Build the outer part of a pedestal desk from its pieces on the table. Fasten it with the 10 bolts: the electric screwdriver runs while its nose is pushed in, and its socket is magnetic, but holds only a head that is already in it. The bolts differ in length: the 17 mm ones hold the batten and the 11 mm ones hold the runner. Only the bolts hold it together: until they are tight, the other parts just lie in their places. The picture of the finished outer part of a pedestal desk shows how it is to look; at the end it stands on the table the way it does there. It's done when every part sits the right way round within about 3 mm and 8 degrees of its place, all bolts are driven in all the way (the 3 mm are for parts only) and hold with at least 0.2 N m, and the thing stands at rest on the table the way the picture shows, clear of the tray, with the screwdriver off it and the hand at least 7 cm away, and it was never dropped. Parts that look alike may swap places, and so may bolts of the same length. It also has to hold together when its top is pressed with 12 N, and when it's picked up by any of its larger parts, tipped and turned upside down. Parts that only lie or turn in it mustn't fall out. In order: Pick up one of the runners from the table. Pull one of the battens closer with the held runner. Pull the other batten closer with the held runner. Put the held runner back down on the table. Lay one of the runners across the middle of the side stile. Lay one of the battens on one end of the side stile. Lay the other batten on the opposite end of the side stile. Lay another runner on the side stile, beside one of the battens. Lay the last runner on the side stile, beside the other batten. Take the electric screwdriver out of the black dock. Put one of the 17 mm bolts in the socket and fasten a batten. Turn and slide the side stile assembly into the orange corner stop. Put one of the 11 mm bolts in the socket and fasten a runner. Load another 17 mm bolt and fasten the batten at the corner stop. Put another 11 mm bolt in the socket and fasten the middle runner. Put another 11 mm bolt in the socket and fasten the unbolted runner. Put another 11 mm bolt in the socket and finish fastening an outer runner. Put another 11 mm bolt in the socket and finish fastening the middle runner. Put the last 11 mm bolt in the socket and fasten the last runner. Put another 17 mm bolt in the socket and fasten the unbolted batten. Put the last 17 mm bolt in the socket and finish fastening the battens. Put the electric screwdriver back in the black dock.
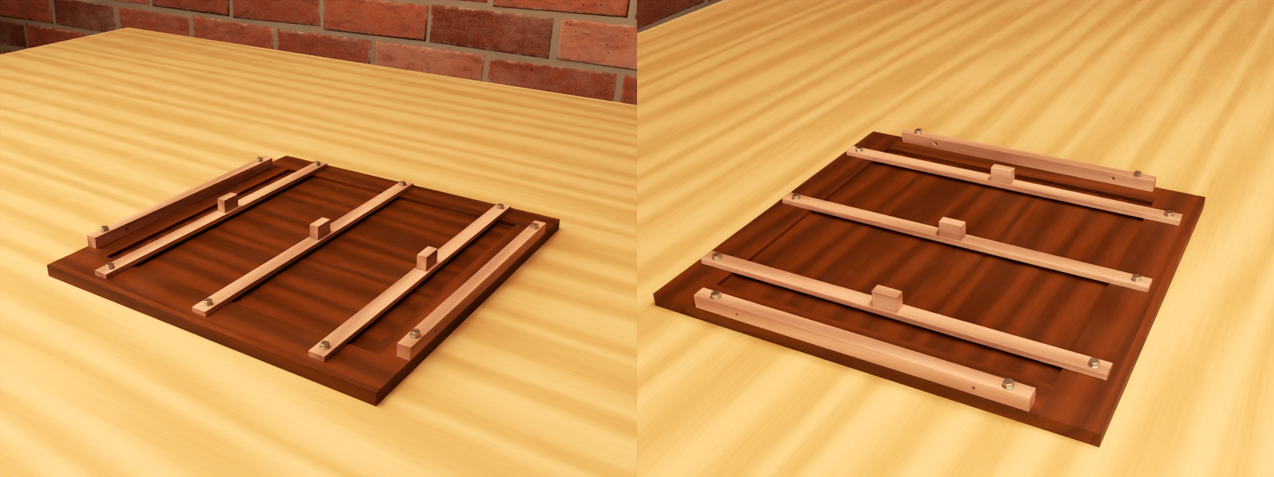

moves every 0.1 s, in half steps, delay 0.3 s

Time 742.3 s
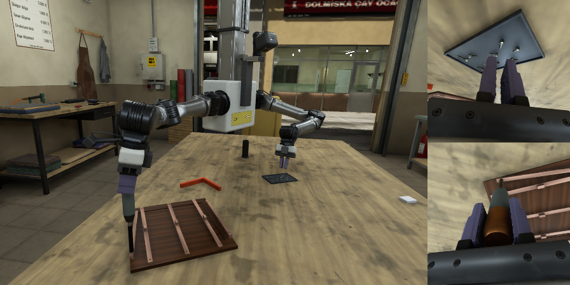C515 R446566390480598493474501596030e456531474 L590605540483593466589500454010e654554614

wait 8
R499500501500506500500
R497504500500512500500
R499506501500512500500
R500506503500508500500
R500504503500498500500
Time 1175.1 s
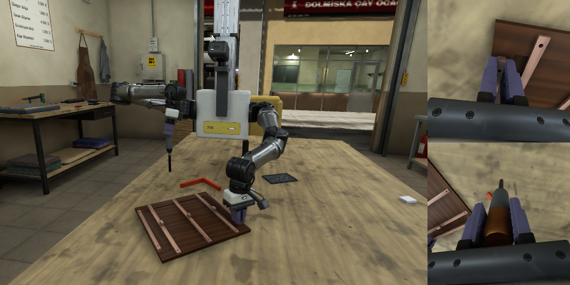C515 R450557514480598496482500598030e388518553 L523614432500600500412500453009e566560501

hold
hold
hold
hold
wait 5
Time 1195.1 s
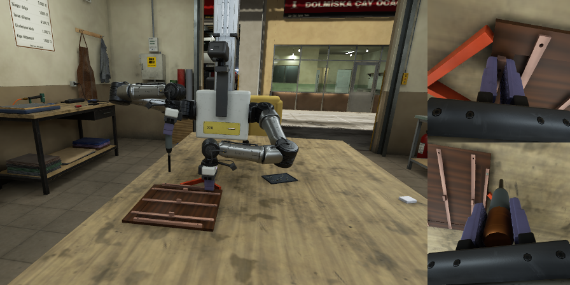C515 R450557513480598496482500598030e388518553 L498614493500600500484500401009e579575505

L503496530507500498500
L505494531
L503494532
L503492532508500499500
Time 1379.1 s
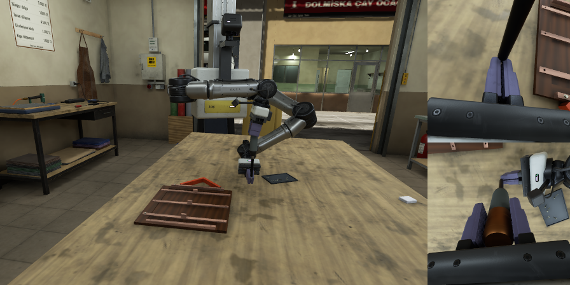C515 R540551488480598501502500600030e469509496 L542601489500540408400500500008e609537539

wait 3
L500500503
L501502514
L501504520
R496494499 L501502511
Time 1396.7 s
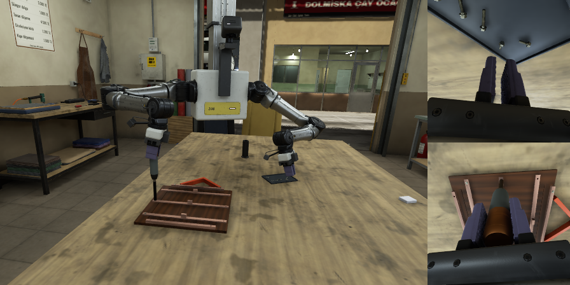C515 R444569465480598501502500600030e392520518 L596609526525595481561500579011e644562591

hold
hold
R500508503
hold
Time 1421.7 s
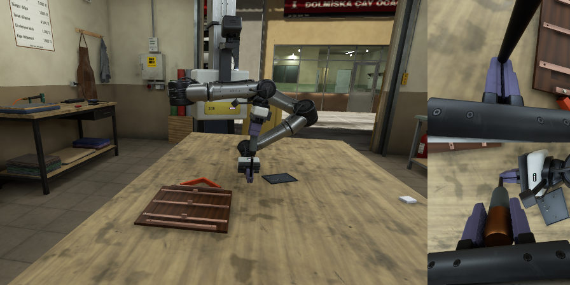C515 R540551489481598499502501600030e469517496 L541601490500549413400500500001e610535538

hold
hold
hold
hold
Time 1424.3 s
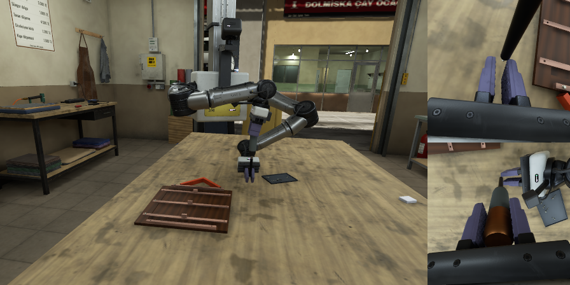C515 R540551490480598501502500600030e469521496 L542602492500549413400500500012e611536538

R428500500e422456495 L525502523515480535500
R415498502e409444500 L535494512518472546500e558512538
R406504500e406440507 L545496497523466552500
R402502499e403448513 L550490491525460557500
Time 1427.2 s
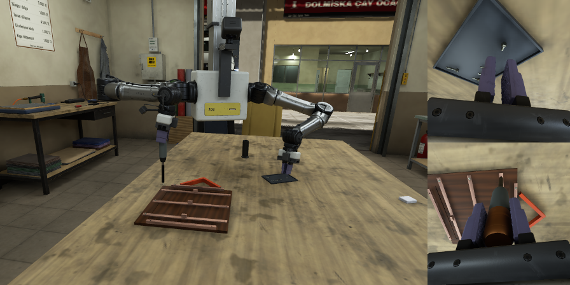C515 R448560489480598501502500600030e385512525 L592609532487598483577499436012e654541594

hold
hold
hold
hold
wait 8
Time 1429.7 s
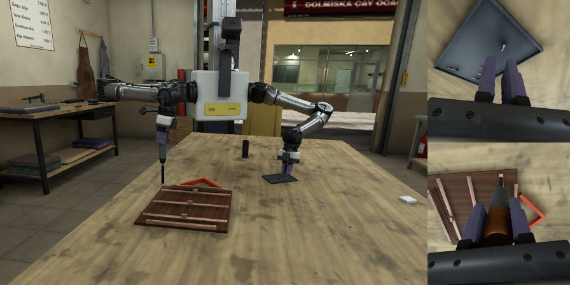C515 R448562489480598501502500600030e385512526 L592609532487598483577499436012e654541594

R499508499
R499508499
R500506500
R500508500
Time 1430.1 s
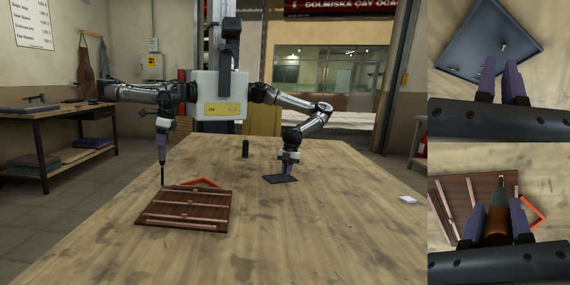C515 R448564489480598501502500600030e384513526 L592609532487598483577499436012e654541594

R500506500
R500506500
R500498500
hold
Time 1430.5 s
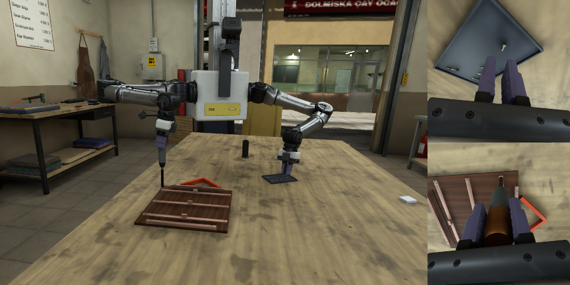C515 R448565489480598501502500600030e384514526 L592609532487598483577499436012e654541594

hold
hold
hold
hold
hold
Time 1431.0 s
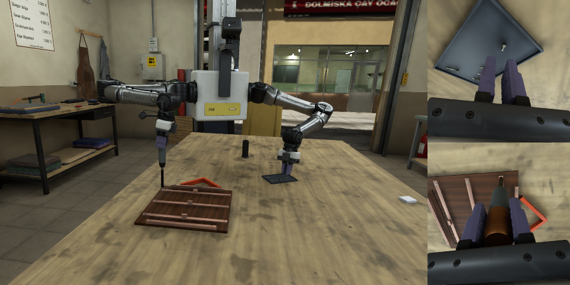C515 R448565489480598501502500600030e384514526 L592609532487598483577499436012e654541594

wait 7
R500496500
R503494500
hold
R506498500
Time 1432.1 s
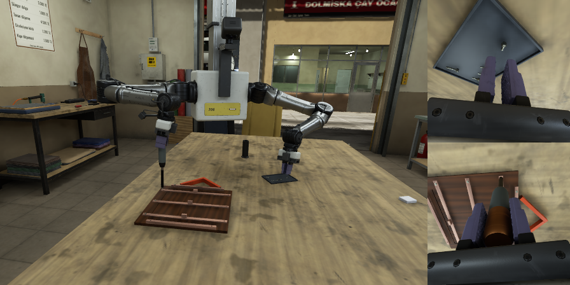C515 R448565489480598501502500600030e384514526 L592609532487598483577499436012e654541594

R504500498
R504504498
R501506499
R500508500
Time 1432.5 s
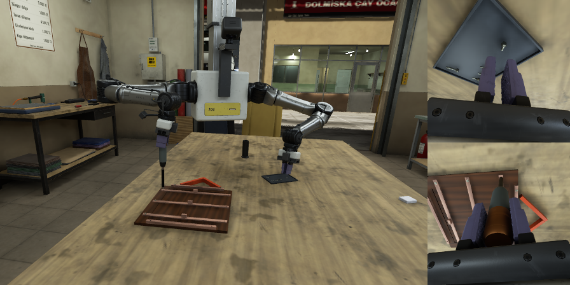C515 R448565489480598501502500600030e385514525 L592609532487598483577499436012e654541594

R500508500
R500508500
R500508500
R500498500
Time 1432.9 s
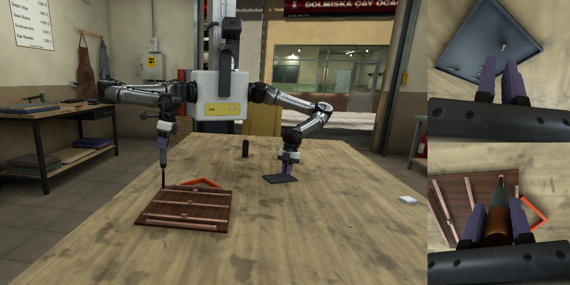C515 R449567489480598501502500600030e385514525 L592609532487598483577499436012e654541594

hold
hold
hold
hold
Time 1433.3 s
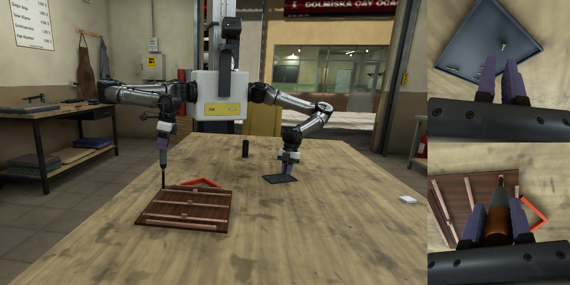C515 R449567489480598501502500600030e385515525 L592609532487598483577499436012e654541594

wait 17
R500500500
R501502501
R505504497
hold
R500502503
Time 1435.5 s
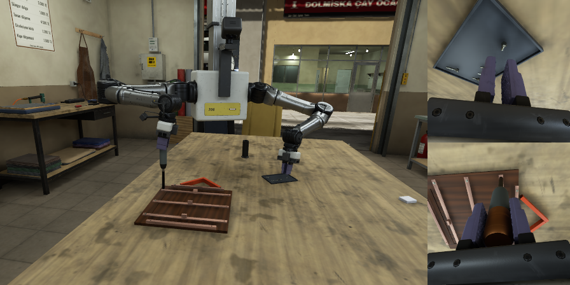C515 R449567489480598501502500600030e385515525 L592609532487598483577499436012e654541594

R495500506
R497500500
R502500494
R503500500
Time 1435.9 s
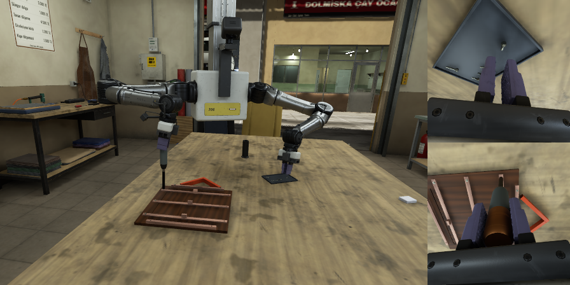C515 R449567489480598500502500600030e385515525 L592609532487598483577499436012e654541594

R499500507
R499500501
R499500492
R500500494
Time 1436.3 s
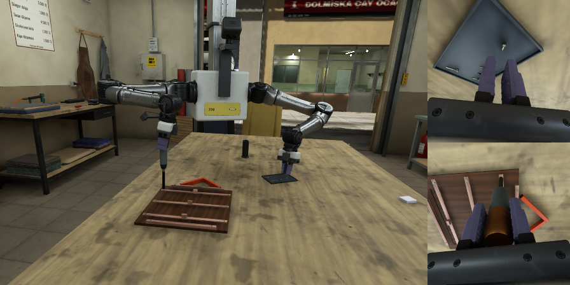C515 R449567489480598500502500600030e385515525 L592609532487598483577499436012e654541594

R501500501
R500500506
hold
hold
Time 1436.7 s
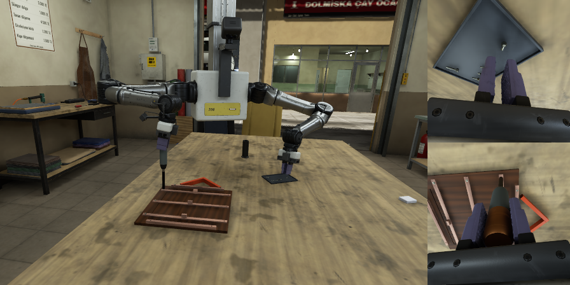C515 R449567489480598501502499600030e385515525 L592609532487598483577499436012e654541594

hold
Re500556503
R500500500
hold
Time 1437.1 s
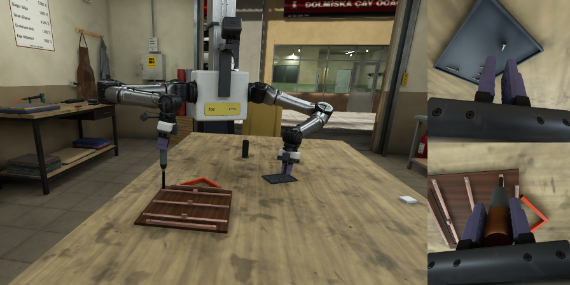C515 R449567489480598500502500600030e385515525 L592609532487598483577499436012e654541594

hold
hold
R500498500
R500500500
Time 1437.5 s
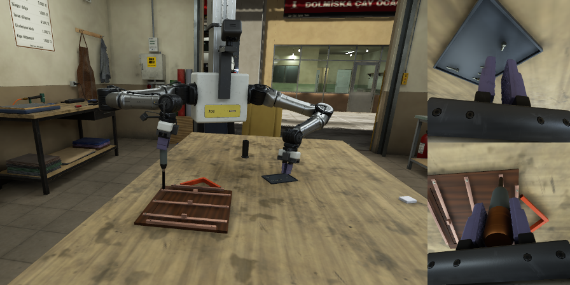C515 R449567489480598500502500600030e385522525 L592609532487598483577499436012e655543594

hold
R500500500
hold
R500504500
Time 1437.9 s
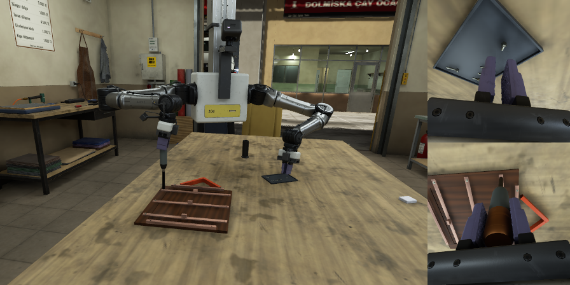C515 R449567489480598500502500600030e385522525 L592609532487598483577499436012e655543594

R500508500
R500510500
R500510500
hold
R500506500
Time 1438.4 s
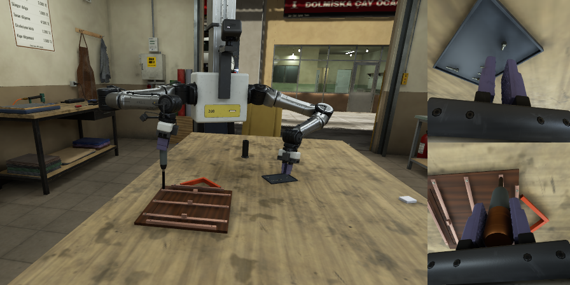C515 R449568489480598501502500600030e385522525 L592609532487598483577499436012e655543594

hold
hold
hold
hold
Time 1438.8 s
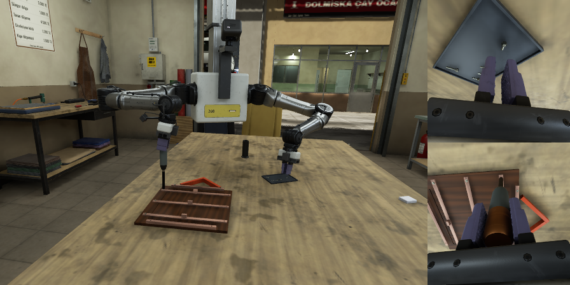C515 R449568489480598501502499600030e385522525 L592609532487598483577499436012e655543594

R501508501
hold
hold
hold
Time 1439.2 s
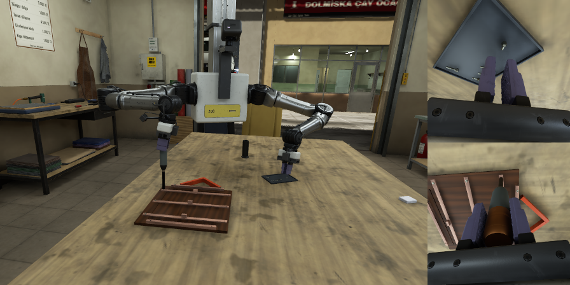C515 R449568489480598501502499600030e385522525 L592609532487598483577499436012e655543594

hold
hold
hold
hold
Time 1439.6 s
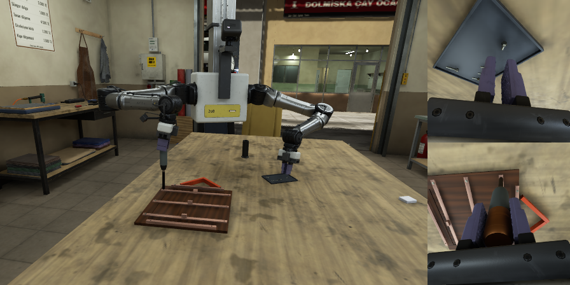C515 R449568489480598501502500600030e385522525 L592609532487598483577499436012e655543594

hold
hold
Re502556504
hold
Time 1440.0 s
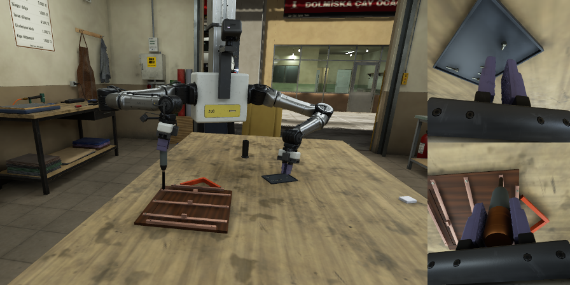C515 R449568489480598501502500600030e385522525 L592609532487598483577499436012e655543594

R499508501
hold
hold
hold
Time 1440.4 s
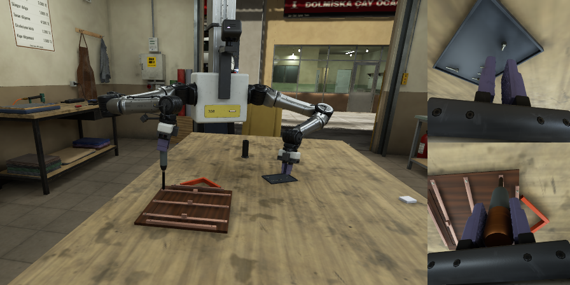C515 R449568489480598501502500600030e386529525 L592609532487598483577499436012e655543594

R501508501
hold
hold
hold
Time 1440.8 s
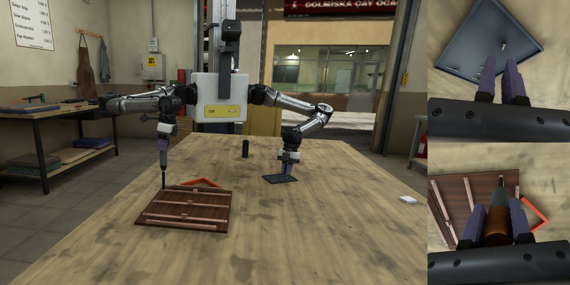C515 R449568489480598501502500600030e386529525 L592609532487598483577499436012e655543594

hold
hold
hold
R500508500
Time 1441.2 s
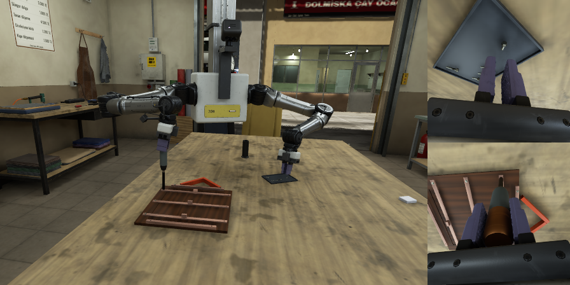C515 R449568489480598501502500600030e386529525 L592609532487598483577499436012e655543594

hold
hold
hold
hold
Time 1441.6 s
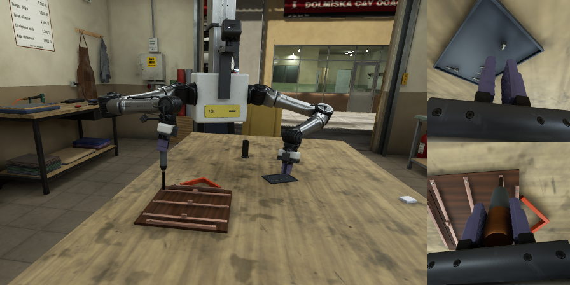C515 R449569489480598501502499600030e386529525 L592609532487598483577499436012e655543594

hold
hold
hold
hold
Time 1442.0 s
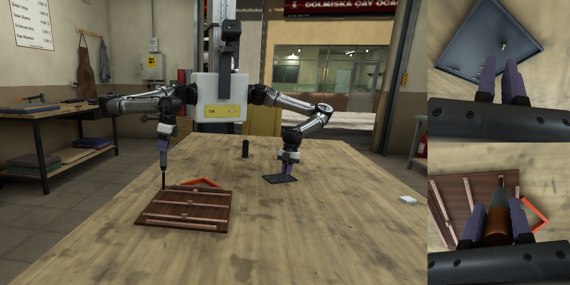C515 R449569489480598501502499600030e386529525 L592609532487598483577499436012e655543594

hold
hold
hold
hold
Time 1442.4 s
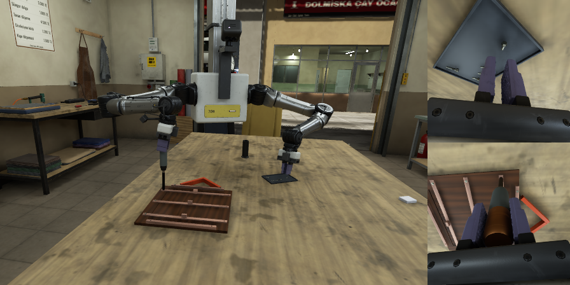C515 R449569489480598501501499600030e386529525 L592609532487598483577499436012e655543594

R501508501500500500500
hold
hold
R499506501
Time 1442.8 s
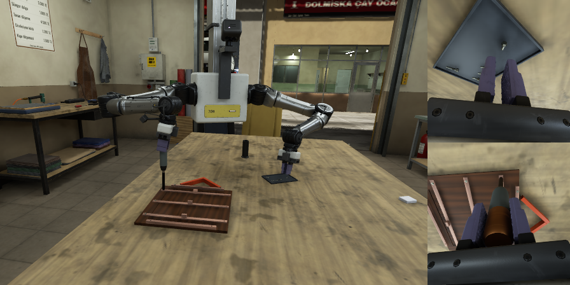C515 R449569489480598501502499600030e386529525 L592609532487598483577499436012e655543594

hold
hold
hold
L501504501
L501508501500500500503
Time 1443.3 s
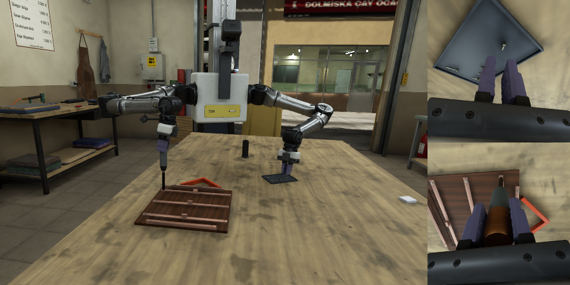C515 R449569489480598501502499600030e386529525 L592609532487598483577499436012e655543594

L501510501
L503510500
L503510500500500500496
L501512501
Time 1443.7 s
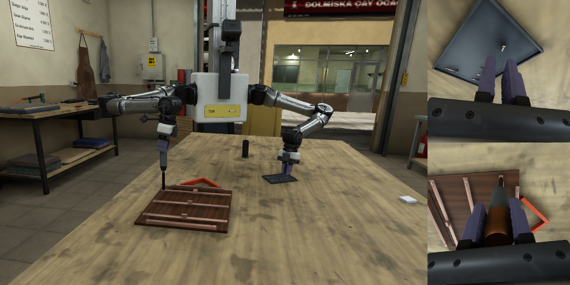C515 R449569489480598501502499600030e386529525 L592610532487598483577499436013e654543594

L501512501
L501510501500500500506
L501508501
L501508501
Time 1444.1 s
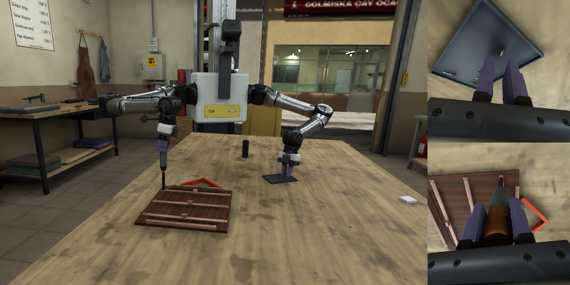C515 R449569489480598501502499600030e386529525 L592612532487598483577499436015e654544594

L500508500
L499506501
L499506501
hold
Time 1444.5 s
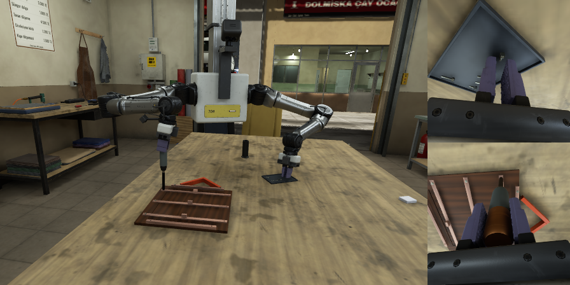C515 R449569489480598501502499600030e386529525 L592614532487598483577499436011e654545594

L501506501
L501500501
hold
L500500500
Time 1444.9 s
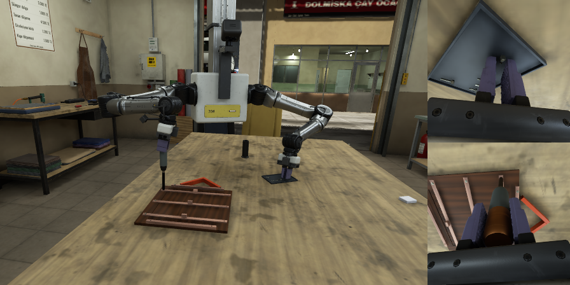C515 R449569489480598501502499600030e386529525 L592615532487598483577499436011e654545594

hold
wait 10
L501498499
L500498497
hold
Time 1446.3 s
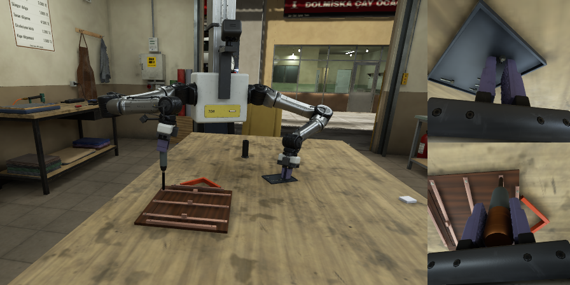C515 R449569489480598501502499600030e386529525 L592615532487598483577499436011e654545594

L499502499
L500504500500500500488
hold
hold
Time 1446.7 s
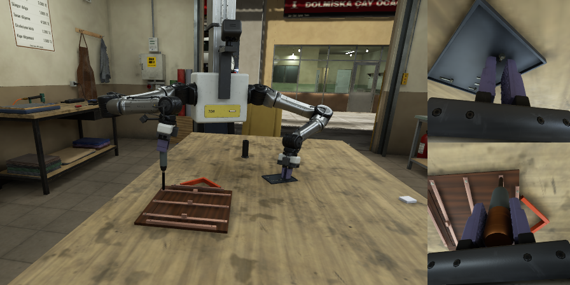C515 R449569489480598501502499600030e386529525 L592615531487598483577499436011e654545594

hold
hold
hold
hold
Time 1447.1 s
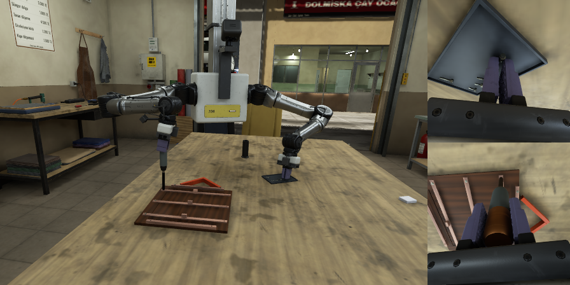C515 R449569489480598501502499600030e386529525 L592615531487598483577499436002e654546594

hold
hold
hold
hold
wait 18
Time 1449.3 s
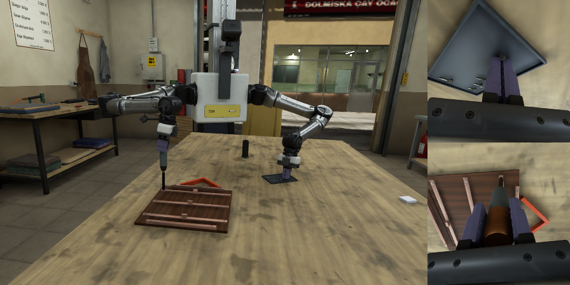C515 R449569489480598501502499600030e386529525 L592615531487598483577499436001e654546594

hold
hold
hold
hold
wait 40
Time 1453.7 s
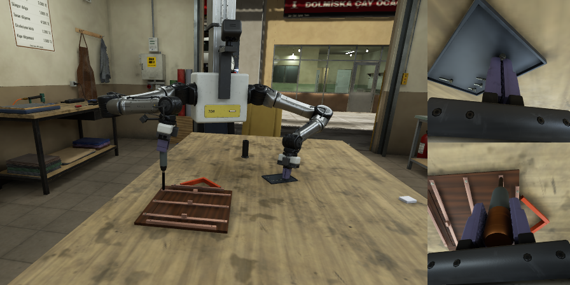C515 R449569489480598501502499600030e386529525 L592615531487598483577499436001e654546594

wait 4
R500504500
R499498499501500499500
R490496494504500493500
R474498485510500482500
R460502475517500472500
R456506472519500469500
R456510472521500470500
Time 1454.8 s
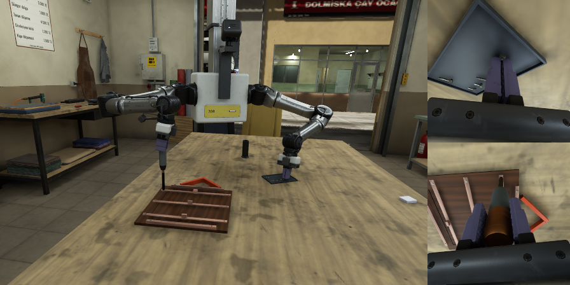C515 R446568487485599505502495600030e384529527 L592615531487598483577499436001e654546594

R456512469521500470500
R454516467521500470500
R456520469520500472500
R462516474516500476500
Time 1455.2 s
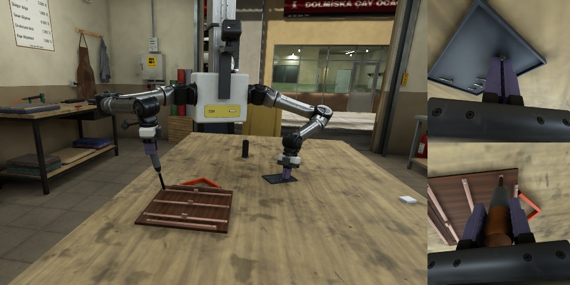C515 R437571481508598519499481598030e379529533 L592615531487598483577499436001e654546594

R478500486509500487500
R493486496
R500488500
hold
